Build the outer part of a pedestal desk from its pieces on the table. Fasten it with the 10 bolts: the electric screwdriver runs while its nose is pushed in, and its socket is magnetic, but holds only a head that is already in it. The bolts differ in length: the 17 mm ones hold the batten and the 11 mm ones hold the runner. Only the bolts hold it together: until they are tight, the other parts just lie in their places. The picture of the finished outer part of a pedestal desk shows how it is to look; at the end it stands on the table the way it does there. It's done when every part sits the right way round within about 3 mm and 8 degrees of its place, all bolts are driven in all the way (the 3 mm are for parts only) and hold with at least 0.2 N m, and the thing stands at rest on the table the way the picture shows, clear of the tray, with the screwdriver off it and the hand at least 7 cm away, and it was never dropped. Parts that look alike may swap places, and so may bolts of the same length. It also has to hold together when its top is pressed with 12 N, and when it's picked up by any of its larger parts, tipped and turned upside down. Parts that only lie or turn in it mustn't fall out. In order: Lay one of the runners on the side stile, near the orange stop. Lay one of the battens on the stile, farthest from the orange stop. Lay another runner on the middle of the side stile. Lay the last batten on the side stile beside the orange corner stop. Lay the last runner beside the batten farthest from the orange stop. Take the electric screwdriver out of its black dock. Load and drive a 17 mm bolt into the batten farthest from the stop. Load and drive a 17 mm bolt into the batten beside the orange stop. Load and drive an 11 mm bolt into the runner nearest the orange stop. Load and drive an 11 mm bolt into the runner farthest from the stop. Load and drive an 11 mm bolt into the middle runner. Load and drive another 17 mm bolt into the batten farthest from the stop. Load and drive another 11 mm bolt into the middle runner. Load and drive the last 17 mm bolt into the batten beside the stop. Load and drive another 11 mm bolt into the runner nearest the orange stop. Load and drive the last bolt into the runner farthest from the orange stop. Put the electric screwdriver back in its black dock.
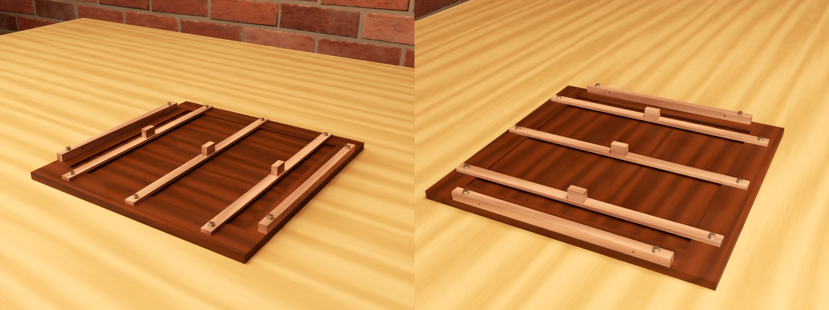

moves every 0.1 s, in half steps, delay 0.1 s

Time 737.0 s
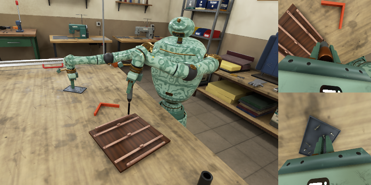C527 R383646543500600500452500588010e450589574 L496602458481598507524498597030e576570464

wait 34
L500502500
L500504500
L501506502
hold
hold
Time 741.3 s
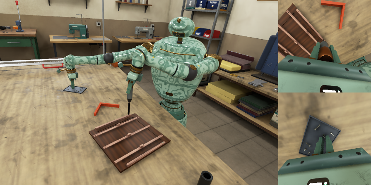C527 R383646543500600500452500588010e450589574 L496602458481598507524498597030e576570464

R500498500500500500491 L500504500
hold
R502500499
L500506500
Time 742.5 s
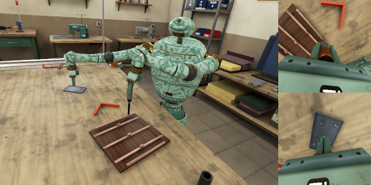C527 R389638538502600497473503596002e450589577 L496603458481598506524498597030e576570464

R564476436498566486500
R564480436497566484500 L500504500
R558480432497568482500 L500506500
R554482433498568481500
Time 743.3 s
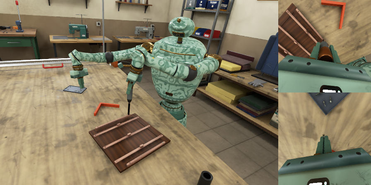C527 R413629510517598486567499574002e449588574 L496603458481598507524498597030e576570464

R559476434506564478500
R559480434508564477500
R557486435508564477500 L500506500
R560490431510564476500
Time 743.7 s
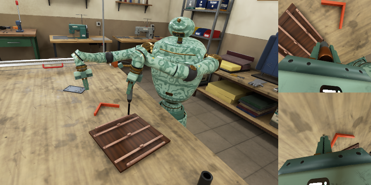C527 R426624496524595481593483533002e449586568 L496603458481598507524498597030e576570464

R562494430511562474500
R562500430511562474500
R561504433512562473500
R560508436514560472500
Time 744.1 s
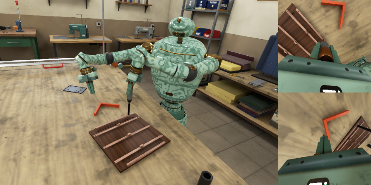C527 R440623481531592475592464485002e450586560 L496603458481598507524498597030e576571464

R558512436514560472500
R559514434516560471500 L500506500
R559512434516558471500
R560514436518558471500
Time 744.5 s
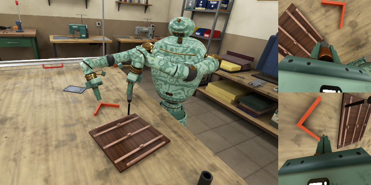C527 R453626467538588470566452443002e453588551 L496603458481598507524498597030e576571464

R558516438519558468500
R560516436521558467500
R561516435521556467500
R560516431521554467500
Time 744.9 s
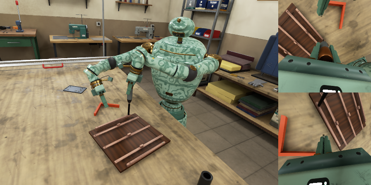C527 R467629453545583466523452415002e457590542 L496603458481598507524498597030e576571464

R557516430523554466500
R558516432525552466500 L500506500
R558514438523550466500
R553516447522544469500
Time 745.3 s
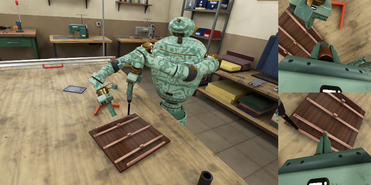C527 R480633438551577461476470408002e465591530 L496603458481598507524498597030e576571464

R544520455519538472500
R536522461518534477500
R527524467516528480500
R518524477509518485500
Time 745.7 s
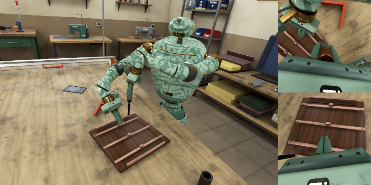C527 R491636427554572458445492417002e473593521 L496604458481598507524498597030e576571464

R512528486504510494500
R506524493502504499500 L501506502
R502516499
R500508500
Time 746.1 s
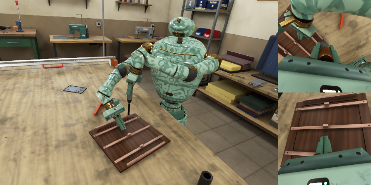C527 R494642423555571456438500422002e478595517 L496604458481598507524498597030e576571463

R498504501
hold
hold
L500506500
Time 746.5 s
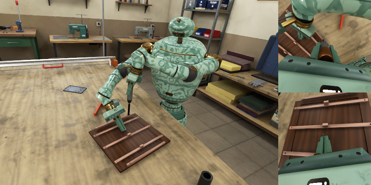C527 R494643423555571456438500422002e479595517 L496604458480598507524498597030e576571463

hold
R500502500
R500504500
R500508500
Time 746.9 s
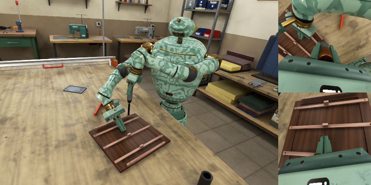C527 R494643423555571456438500422002e479595517 L496604458480598507523498597030e576571463

L500506500
R500510500
hold
hold
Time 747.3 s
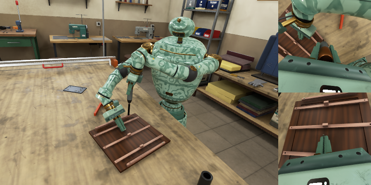C527 R494643423555570456438500422002e479595517 L496604458480598507524498597030e576571463

L500508500
R500508500
L500506500
hold
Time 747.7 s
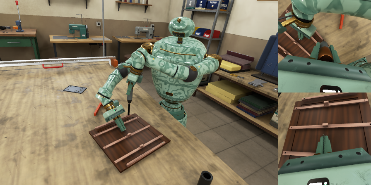C527 R494643423555570456438500422002e479595517 L496604458480598506524498597030e577572463

hold
hold
Re509516501
hold
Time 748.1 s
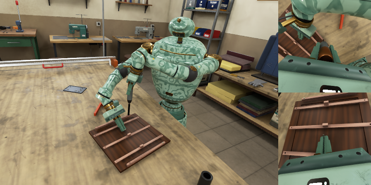C527 R494643423555571456438500422002e479595517 L496604458480598506524498597030e577571463

hold
hold
hold
hold
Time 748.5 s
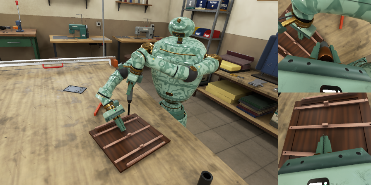C527 R494643423555571456438500422002e480597517 L496604458480598506524498597030e577572463

hold
hold
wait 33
L500504500
L499496498
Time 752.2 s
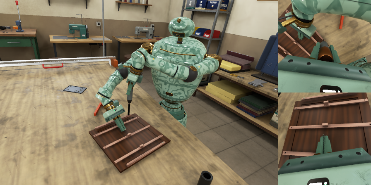C527 R494643423555571456438500422002e480597517 L496604458480598506524498597030e577572463

L499488498
L500482500
L500476500
hold
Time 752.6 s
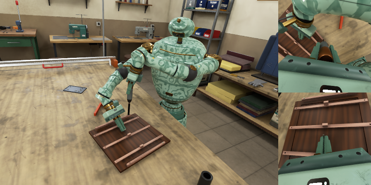C527 R494643423556570456438500422002e480597517 L496602458481598507524498597030e576570463

R503504501 L498496501
R503492501
R497474508494500501500
R488452523480500498500
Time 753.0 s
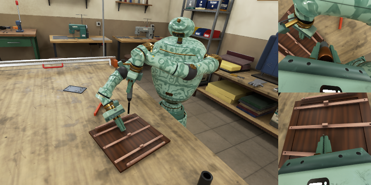C527 R494643423555571456437500422002e479597517 L495601458481598507524498597030e576569464

R475446543468502496500 L502490504
R468450562457504496500 L503482501
R464460569455504495500 L503468497498498510500
R464470568458504498500 L501452493492496527500
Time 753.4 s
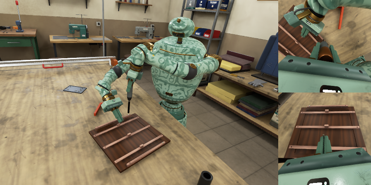C527 R488633432554559440436484425002e466603536 L496599458480598507524498597030e576568464

R468480557463504500500 L502440490489494541500
R475484548470504500500 L506436489489492546500
R482488534478504500500 L506442489491494541500
R490492522487502499500 L502458488494496531500
